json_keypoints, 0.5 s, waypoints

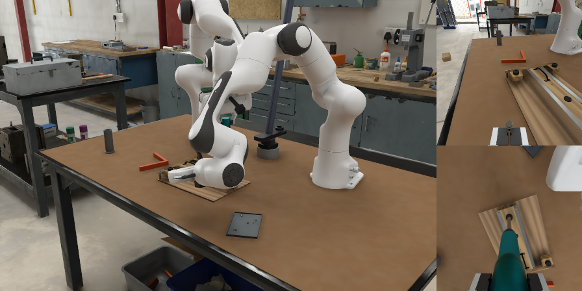R 394 115 266, 0 0 -100, 97 -26 0, 35. L 571 120 137, -25 -93 -28, -97 26 0, 2. Camera 1456 1135 686, -67 -67 -33, -70 71 -1
{"right": {"points": [394.1, 115.0, 386.4, 367.7, 121.9, 266.4, 420.4, 107.8, 266.4]}, "left": {"points": [601.2, 231.3, 170.2, 560.6, 122.9, 136.7, 581.7, 117.2, 136.6]}}

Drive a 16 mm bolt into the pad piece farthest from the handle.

{"right": {"points": [394.0, 114.8, 386.9, 384.4, 117.5, 266.9, 403.9, 112.3, 266.9]}, "left": {"points": [601.2, 231.3, 170.2, 561.5, 122.7, 136.6, 580.8, 117.5, 136.6]}}
